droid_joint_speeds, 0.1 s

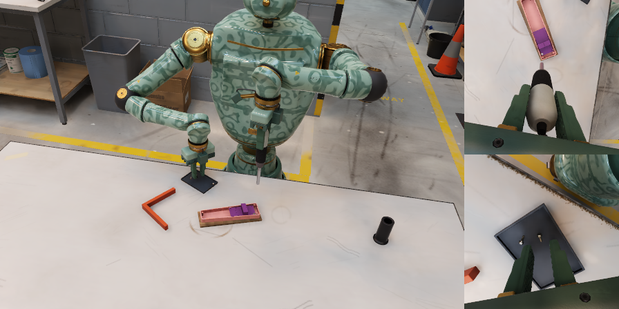R joints 52 50 -78 130 86 -109 -109, 320 -185 788, 1 0 -100, -66 75 -1, 22. L joints 111 18 -86 93 143 -121 12, 473 41 1077, 1 1 -100, -97 26 0, 30. Torso joints 296. Base. Camera 1409 75 1739, -79 -10 -61, -16 99 5

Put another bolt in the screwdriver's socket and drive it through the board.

[-0.04, -0.01, -0.01, -0.03, -0.06, 0.04, -0.04, 0.88, 0.00, 0.00, 0.00, 0.00, 0.00, 0.00, 0.00, 1.00, 0.000, 0.000, 0.000, 0.00]
